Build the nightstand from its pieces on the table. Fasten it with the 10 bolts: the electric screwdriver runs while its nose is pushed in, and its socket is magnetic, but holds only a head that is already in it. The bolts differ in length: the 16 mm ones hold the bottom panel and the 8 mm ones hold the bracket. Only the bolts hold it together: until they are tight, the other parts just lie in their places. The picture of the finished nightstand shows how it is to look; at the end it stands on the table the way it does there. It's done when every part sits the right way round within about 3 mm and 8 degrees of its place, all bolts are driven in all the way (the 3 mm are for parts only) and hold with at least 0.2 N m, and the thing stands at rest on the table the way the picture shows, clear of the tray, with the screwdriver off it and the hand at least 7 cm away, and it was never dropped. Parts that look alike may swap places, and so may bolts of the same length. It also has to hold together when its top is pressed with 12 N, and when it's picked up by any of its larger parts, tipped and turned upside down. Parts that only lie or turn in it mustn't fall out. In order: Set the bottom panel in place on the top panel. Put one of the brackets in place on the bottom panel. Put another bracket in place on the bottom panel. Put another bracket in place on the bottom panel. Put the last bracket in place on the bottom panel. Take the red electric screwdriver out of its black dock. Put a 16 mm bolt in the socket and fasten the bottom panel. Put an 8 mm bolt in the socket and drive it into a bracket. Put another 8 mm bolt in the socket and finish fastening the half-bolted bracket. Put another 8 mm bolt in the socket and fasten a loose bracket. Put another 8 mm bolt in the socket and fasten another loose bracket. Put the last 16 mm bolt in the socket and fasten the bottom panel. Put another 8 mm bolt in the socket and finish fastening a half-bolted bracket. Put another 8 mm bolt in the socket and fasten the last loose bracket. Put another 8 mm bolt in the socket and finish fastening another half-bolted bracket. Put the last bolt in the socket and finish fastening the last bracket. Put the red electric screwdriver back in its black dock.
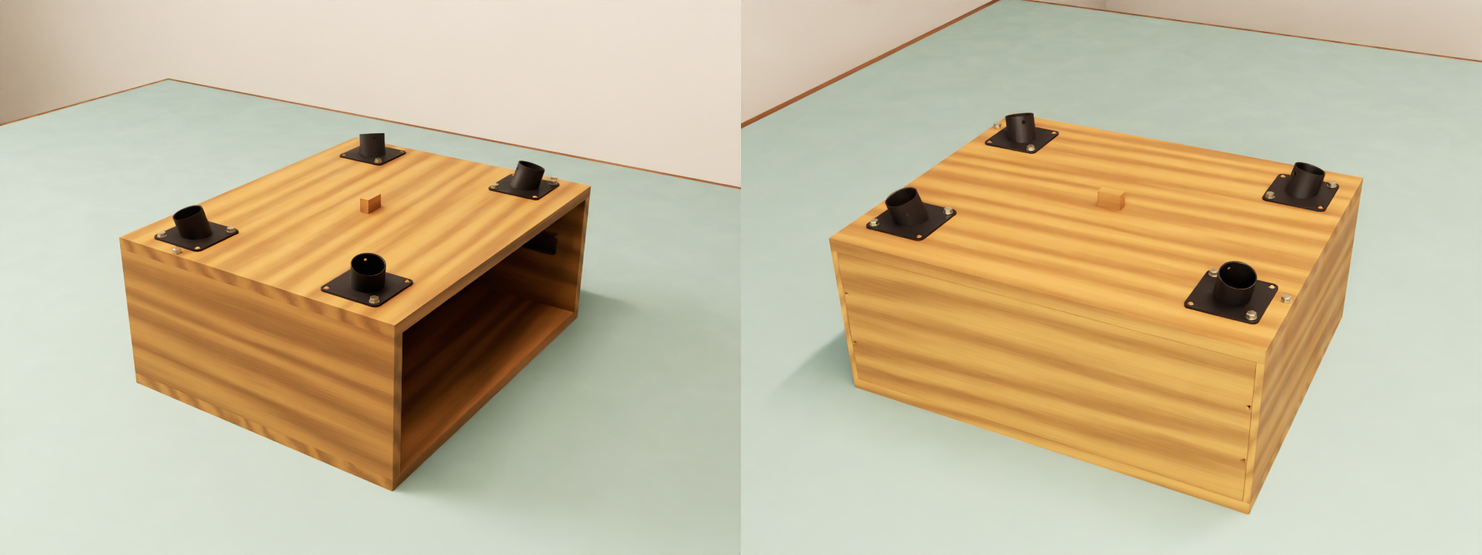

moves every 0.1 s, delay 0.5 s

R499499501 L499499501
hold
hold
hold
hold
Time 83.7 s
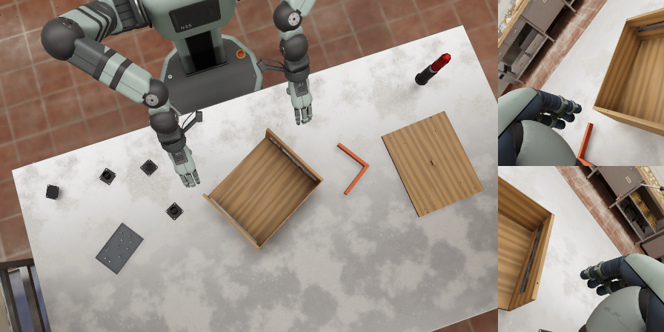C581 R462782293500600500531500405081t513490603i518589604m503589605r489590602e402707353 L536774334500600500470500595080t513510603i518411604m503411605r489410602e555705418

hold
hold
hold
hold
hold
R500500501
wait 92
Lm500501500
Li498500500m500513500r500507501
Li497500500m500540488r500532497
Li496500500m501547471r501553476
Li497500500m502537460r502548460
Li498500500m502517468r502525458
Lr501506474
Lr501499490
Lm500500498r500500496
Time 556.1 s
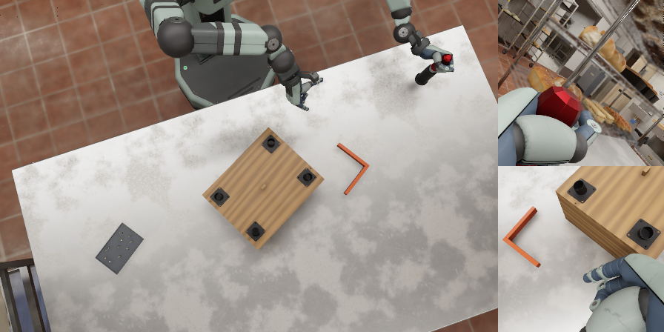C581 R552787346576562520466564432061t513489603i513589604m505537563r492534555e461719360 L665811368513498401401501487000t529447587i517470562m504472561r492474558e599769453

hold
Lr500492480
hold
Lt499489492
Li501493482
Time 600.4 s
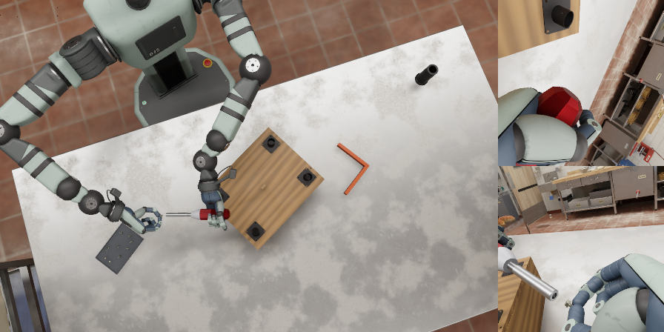C581 R437802258583547530532505405000t514534590i516545592m505537556r492535550e339758314 L481786247500460408477411539000t530447587i516471561m505472560r492475556e508766359

hold
Lm500491487
hold
hold
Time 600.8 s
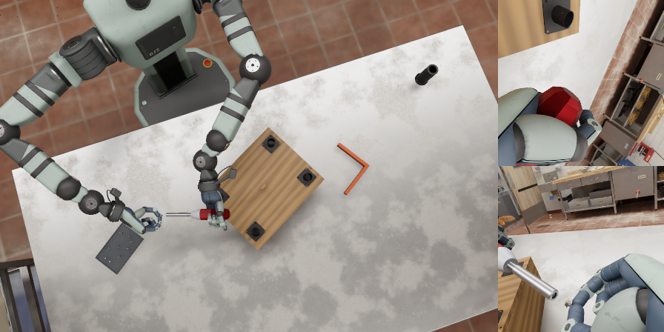C581 R437802258583547530532505405000t514534590i516545592m505537556r492535550e339758314 L481786247500460408477411539000t530447587i516471561m505472560r492475556e508766359

hold
Lm499490488
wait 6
Lm500491487
hold
R500499502498501500500 Lr500490485
R500498502496501500500
R500498503494501500500
R500498502491501500500 Lm501490487
R500498502489501501500
R500499502488502501500i500497499
R500498502487502500500 Lr499490485
R500498503487502500500
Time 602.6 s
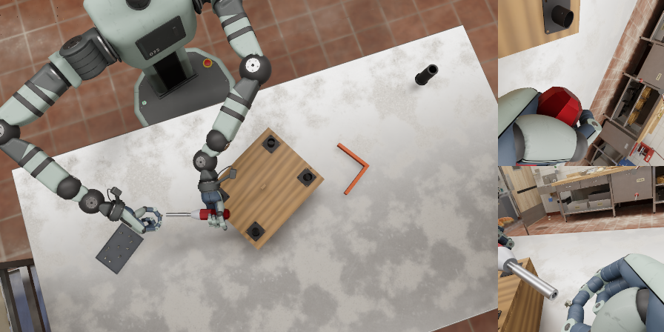C581 R437802258583548528531503405000t514534590i516545592m505537556r492535550e339758315 L481786247500460408477411539000t530447587i516471561m504472560r493475556e508766359

R500498502487502501500
R500499502488502501500 Li501491485
R499499502489502500500 Lm500490487
R499499503490501500500
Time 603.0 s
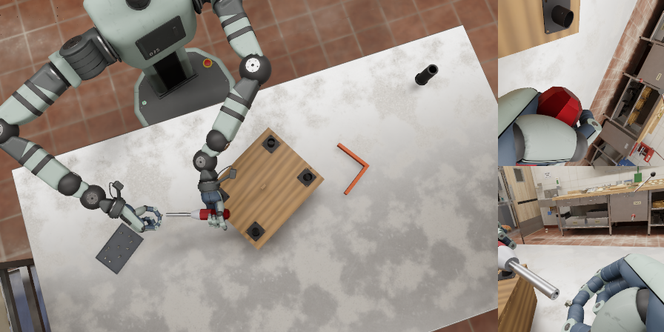C581 R437801258583552519529488405000t514534590i516545592m505537556r492535550e337759316 L481786247500460408477411539000t530447587i517471561m505472560r493475556e508766359

R500498502492501500500
R500498502494501500500
R500499502496501500500 Lm499490488
R500499502498500500500
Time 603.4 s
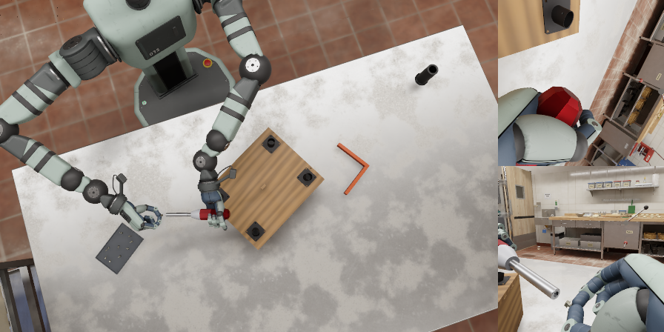C581 R437801257583555506526471408000t514534590i516544592m505537556r492535550e336761317 L481786247500460408477411539000t530447587i516471561m505472560r493475556e508766359

R501498502
hold
hold
hold
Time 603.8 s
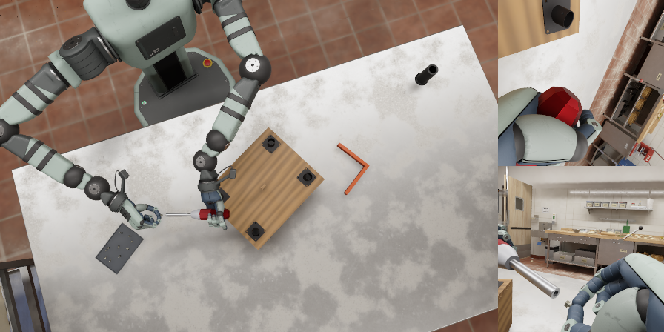C581 R437801257583556498525460412000t515534590i516544592m505537556r492535550e336762317 L481786247500460408477411539000t530447587i516471561m505472560r493475556e508766359

hold
Lm500491487
Lr499490485
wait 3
Lm501490487
Li502491484
hold
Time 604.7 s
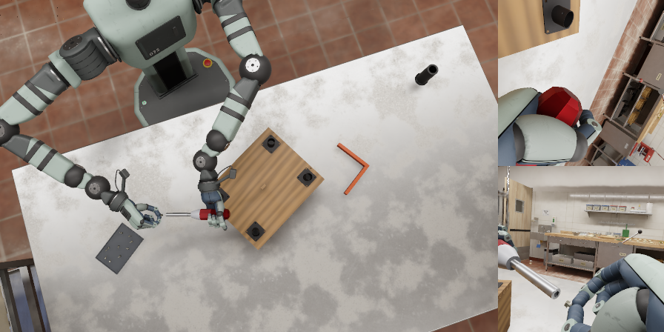C581 R437801257583556497525458413000t515534590i516544592m505537556r492535550e336762317 L481786247500460408477411539000t530447587i516471561m505472560r493475556e508766359

hold
hold
hold
hold
hold
hold
Lm500490487
hold
hold
hold
Ri501497498 Lm499490487
Li501491484
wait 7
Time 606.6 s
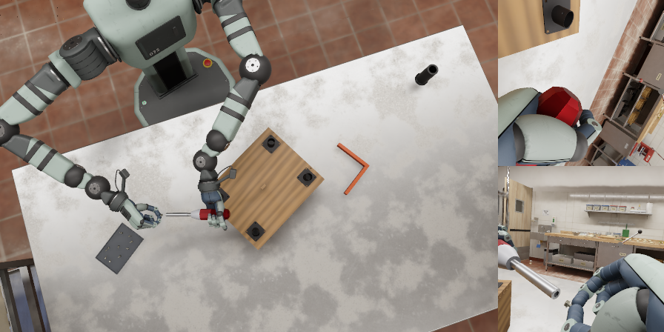C581 R437801257583556497525458413000t515534590i516544592m505537556r492535550e336762317 L481786247500460408477411539000t530447587i516471561m504472560r493475556e508766359

Lm501490488
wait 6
R501498502500501500500
R502498502502501499500 Lm500491487
R504497503503502498500
R505496503503502497500 Lr499490486
R505496503503502498500
R504498502 Li502491484
R504499501
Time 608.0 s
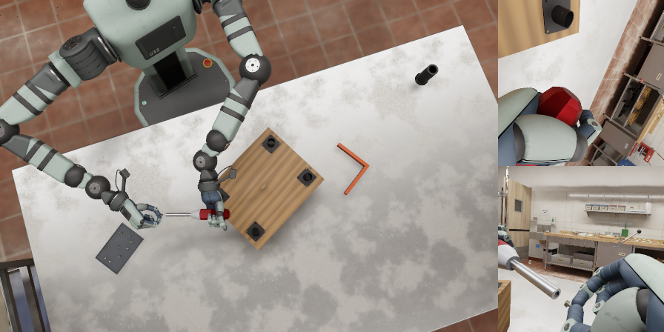C581 R438801258583555497524459412000t515534590i516544592m505537556r492535550e336762317 L481786247500460408477411539000t530447587i516471561m505472560r493475556e508766359

R503499500500500499500
R501499500 Lm499490487
R501500500
R501499500500502502500
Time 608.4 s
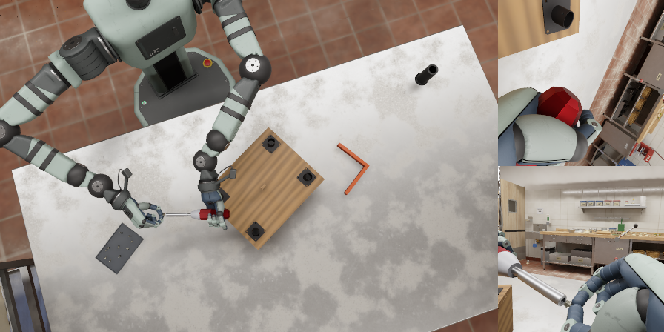C581 R439800258585553497520462410000t515534590i516544592m505537556r492535550e337761316 L481786247500460408477411539000t530447587i516471561m505472560r492475556e508766359

R501499501500504504500
R501498502501507506500 L500498502
R501498503502509507500
R501497503502510508500
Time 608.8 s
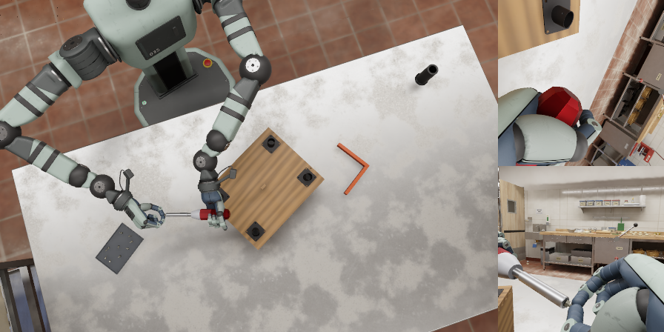C581 R441800257585552497520462410000t515534590i516544592m505537556r492535550e338761315 L481786247500460408477411539000t530447587i516471561m504472560r492475556e508766359

R501497503502510509500 Lm500490488
R500497504502510510500
R500497504502511510500
R501498503502512510500
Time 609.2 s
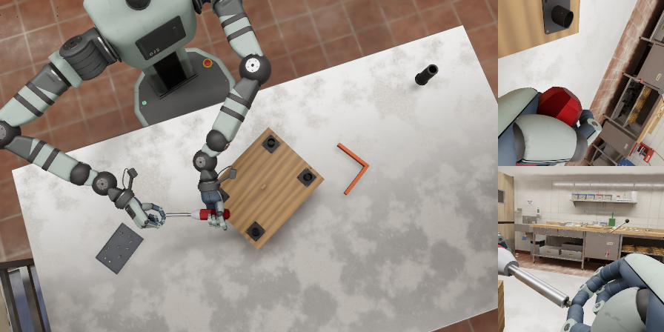C581 R441801257581558492515465408000t515533590i516544592m505537556r492535550e338760315 L481786247500460408477411539000t530447587i516471561m504472560r492475556e508766359

R502498503503511510500e524476487 Lm501491487
R501497503506508509500
R501498502510506507500
R500498501512504506500
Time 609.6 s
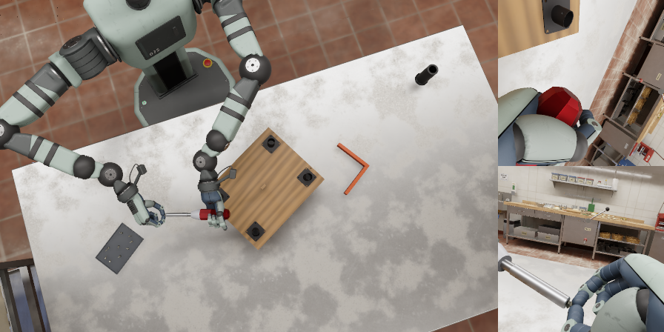C581 R440800257571568482506469405000t514533590i516544592m505537556r492535550e340756314 L481786247500460408477411539000t530447587i516471561m504472560r492475556e508766359

R500498501513503505500
R500498503505503504500
R500498503495504503500
R500499503487505503500 Lt497490494
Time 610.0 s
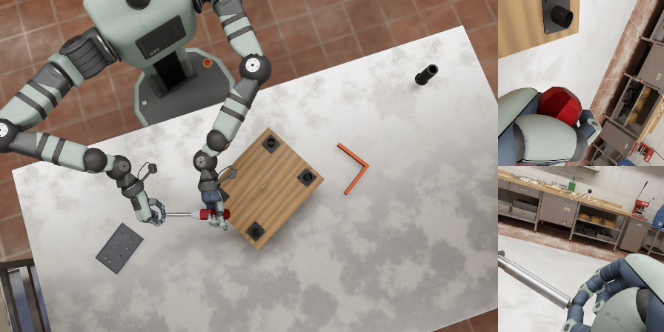C581 R440800258558578478496476403000t514533590i516544591m505537556r492535550e348746309 L481786247500460408477411539000t530447587i516471561m505472560r492475556e508766359

R501499503483506502500
R501499504482506502500 Lm500490488
R501500504483506502500
R502499503490504502500t500502499 Lt498490493
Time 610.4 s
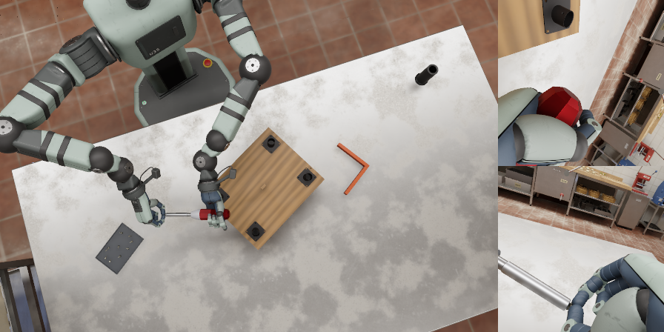C581 R440800258552584484492487401000t514533590i516544591m505537556r492535550e355739308 L481786247500460408477411539000t530447587i516471561m505472560r492475556e508766359

R502499503498503502500
R501498502505503503500
R501497502510503503500 Lm499491487
R499498502509502502500
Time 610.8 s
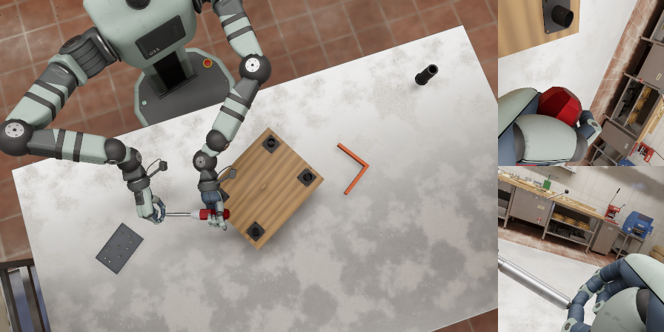C581 R440800258547579461484463408000t515534590i517543591m505537556r492535550e363736305 L481786247500460408477411539000t530447587i516471561m505472560r492475556e508766359

R497499502505501501500
R493501502 Lr500490485
R491501502
R491501502
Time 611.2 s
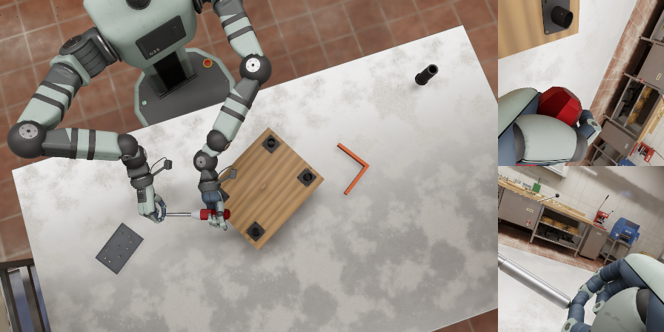C581 R440800258542580458482462409000t514534590i517543591m505537556r492535550e371734304 L481786247500460408477411539000t530447586i516471561m505472560r492475556e508766359

R492500501 Lt499490494
hold
R499499502 Lm500490488
hold
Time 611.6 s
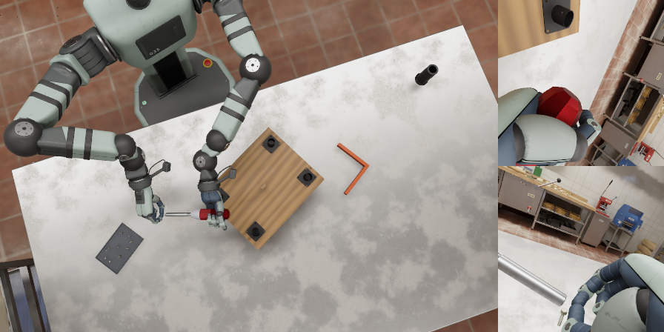C581 R439800258541583463481468407000t514534590i517543591m505537556r492535550e370733305 L481786247500460408477411539000t530446586i516471561m504472560r493475556e508766359

Lr499490485
R500499502
Lm501490487
hold
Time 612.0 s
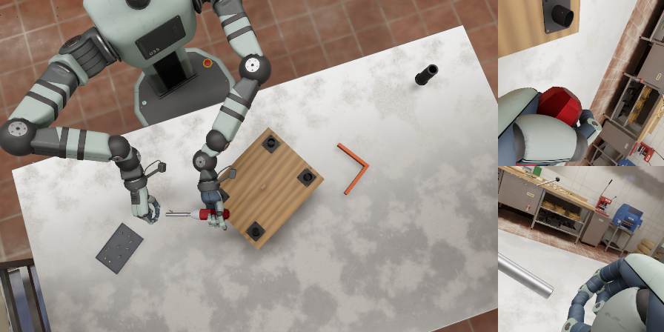C581 R435801258541583463481468407000t514534590i517543591m505537556r492535550e366734305 L480786247500460408477411539000t531447587i516471561m504472560r493475556e508766359

Li501491485
hold
hold
Lt498490493
hold
hold
Lm500491487
hold
hold
Lm499490488
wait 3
Lr499490486
Lt498490494
hold
hold
Lm500491487
Li502491484
hold
Lm501490487
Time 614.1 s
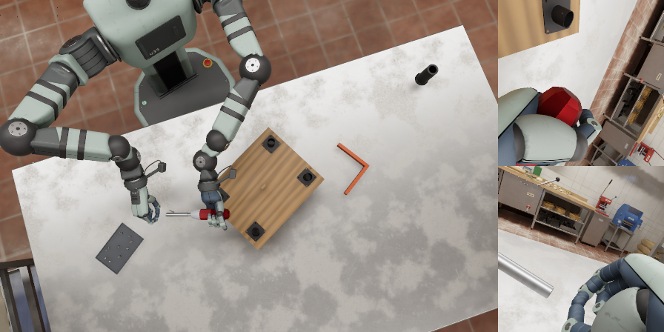C581 R435801258541584463481468407000t514534590i517543591m505537556r492535550e366734305 L481786247500460408477411539000t530446586i516471561m504472560r493475556e508766359

hold
hold
hold
hold
hold
hold
Lt497490493m500490488
hold
hold
hold
hold
hold
Lm499490487
hold
hold
Lt498491494
hold
hold
hold
hold
Lt499491494m500490487
hold
hold
hold
Li501491484m501490487
hold
hold
hold
hold
hold
hold
hold
Lt498491494m500490488
hold
hold
hold
hold
Lm499491487
hold
hold
hold
Lt498491494
hold
Lm500490488
hold
hold
hold
hold
Lt497491495
Li502491485m501490488
hold
hold
Lt498490494
hold
hold
hold
Lm500491487
hold
Lt499490493
hold
hold
hold
hold
Li502491484
Lm499490488
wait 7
Lm500490487
hold
Li501491484
hold
Lm501490487
hold
Lt497490494
hold
hold
hold
hold
hold
Lt498490493
Lm500490487
hold
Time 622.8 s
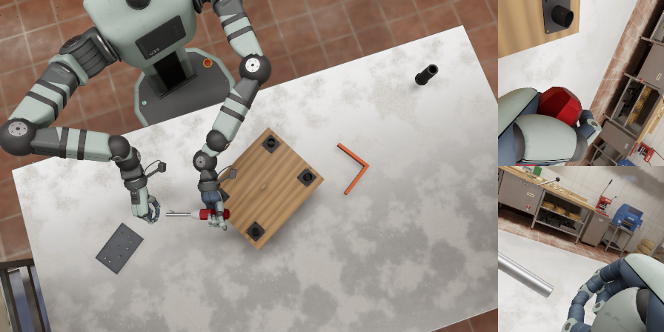C581 R435801258541584463481468407000t514534590i517543591m505537556r492535550e366734305 L481786247500460408477411539000t530446586i516471561m505472560r493475556e508766359

hold
Li502491484
R500503503501500500500i500499500m500500501r500500501
R499509504502501499500t500499500i499502501m500500504r500499503 Lt499490494m499490488
R496520505504503499500t500497501i499505501m500500505r500499505e504511495
R494531507507505498500m500500503
R493539509509506498500t500497500m500500502r500500503
R493545511509506498500m500500502
R493548512510507497500t500499500
R492547511510507497500
R492544510509506497500e504524492 Lm500490487
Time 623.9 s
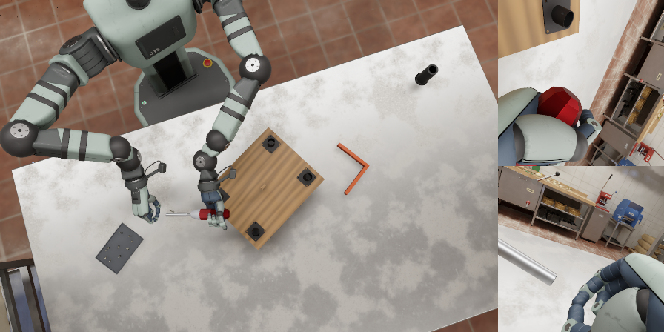C581 R435805259541584465479472407000t514533590i516545592m505536559r492534552e366736304 L481786247500460408477411539000t530447587i516471561m504472560r493475556e508766359

R493538509508505498500
R495528507506504498500
R497518505504503499500
R498507503 Lm501490487r500490486
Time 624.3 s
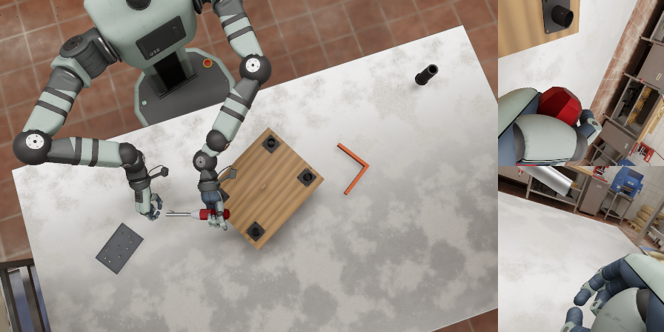C581 R432825263541587473469486406000t514531590i516548592m505536562r492534555e370743300 L481786247500460408477411539000t531447587i516471561m504472560r493475556e508766359

R500501503501500500500
R500499502
hold
hold
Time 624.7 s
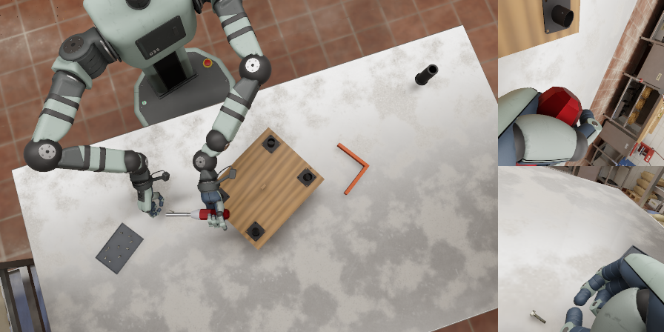C581 R429841266542588480461498408000t514531591i516548592m505536562r492534555e372752298 L481786247500460408477411539000t531447587i516471561m504472560r493475556e508766359

Lr499490486
hold
hold
Lt497490493m500490488
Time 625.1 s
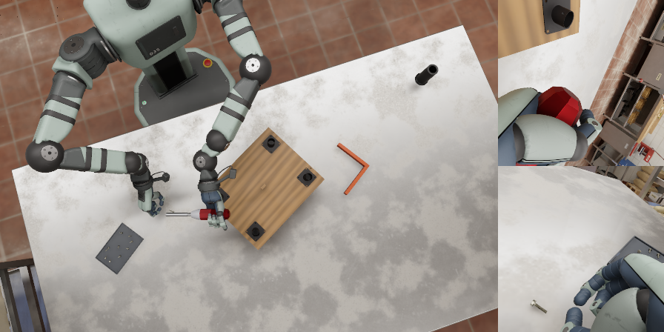C581 R428844267543589482460500408000t514531591i516548592m505536562r492534555e372753298 L481786247500460408477411539000t531447587i516471561m505472560r493475556e508766359

hold
hold
Lt498490493m499490487
hold
hold
Lr499490486
hold
hold
hold
hold
Lt498491494
Lm500490488
hold
hold
Lm501490487
hold
hold
hold
hold
hold
hold
hold
Lm500490488
hold
hold
hold
Lm499490487
hold
hold
hold
hold
hold
hold
Li501491484
Lm500490488
hold
hold
hold
Lm501490487
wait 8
Lm500490488
hold
hold
hold
Li502491484
Lm499490487
hold
hold
hold
hold
hold
R502500501
R506502500 Lm500490488
R511506497
R515511495
R516513495
R512512496 Lm501490487
R506509498
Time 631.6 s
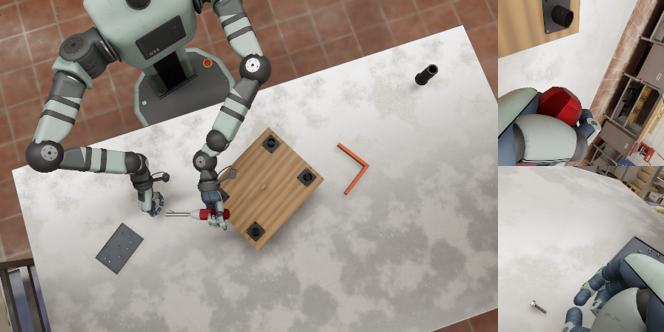C581 R428844267542589482460500408000t514531591i516548592m505536562r492534555e372753298 L481786247500460408477411539000t530446586i516471561m504472560r493475556e508766359

R502506500
R500504502
R500502502
hold
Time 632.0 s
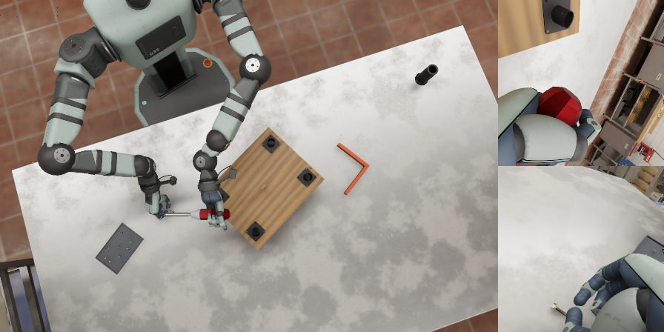C581 R434848264542589482460500408000t514531591i516548592m505536562r492534555e380756296 L481786247500460408477411539000t530446586i516471561m504472560r493475556e508766359

R500500501
hold
Lm500490488
hold
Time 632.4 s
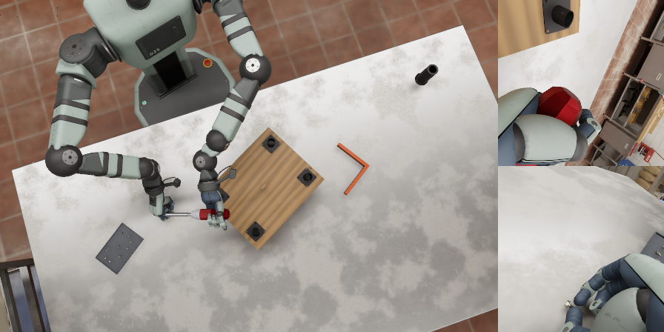C581 R436852264542589482460500408000t514531591i516548592m505536562r492534555e382758295 L481786247500460408477411539000t530446586i516471561m505472560r493475556e508766359

hold
hold
hold
hold
Lm499490487
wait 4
Rt500503500i500496500
Rt500505500i500495500
Lm500490488
Rt500504500
Rt500500499i500498499
Rt500502498i501497497m500500498r500500498
Rm500500497
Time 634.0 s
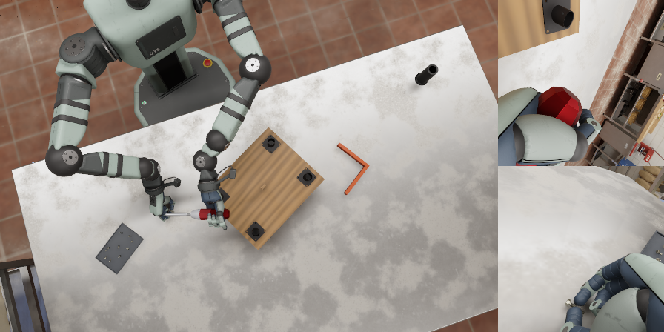C581 R436852264543589482460500408000t515531590i516547592m505536562r492534555e382758295 L481786247500460408477411539000t530446586i516471561m504472560r493475556e508766359

Ri501496498r500500498 Lm501490488
Rt500503499m500500497r500500498
Rm500500497r500500498
Rr500500498
